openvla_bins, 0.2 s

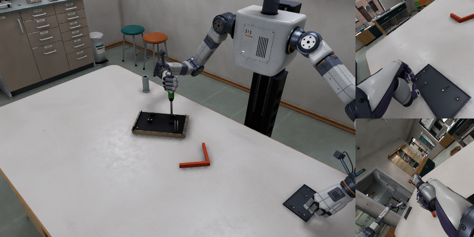R 20 -168 1254, 84 28 -47, -54 46 -70, 0, tips 54 100 78, 23 34 62, 5 30 65, -11 33 71, -28 42 75. L 476 314 959, -10 65 75, 92 -22 31, 1, tips 17 -35 106, 19 -59 108, 7 -43 74, -10 -40 66, -21 -39 60. Base. Camera 856, 0 -81 -59

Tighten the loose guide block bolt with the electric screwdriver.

129 128 128 128 128 128 0 128 128 128 128 128 128 128 128 128 128 128 128 128 128 128 128 128 128 128 128 128 2 128 128 128 128 128 128 128 128 128 128 128 128 128 128 128 128 128 128
